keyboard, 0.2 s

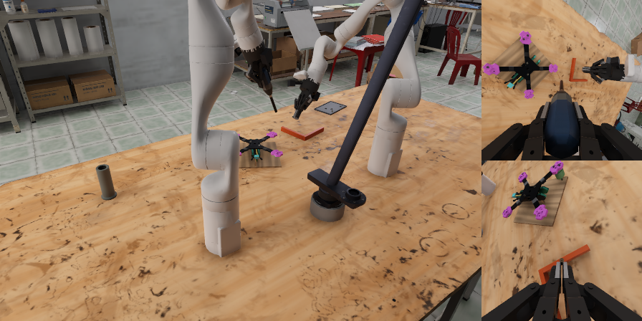R 238 587 1355, -41 77 -49, -30 39 87, 2. L 79 370 1150, 32 88 34, 55 -47 69, 34. Camera 1433, 0 52 86, 100 0 0

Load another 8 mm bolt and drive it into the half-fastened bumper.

R> a14 s22 i3 q9 j8 x2 L> x10
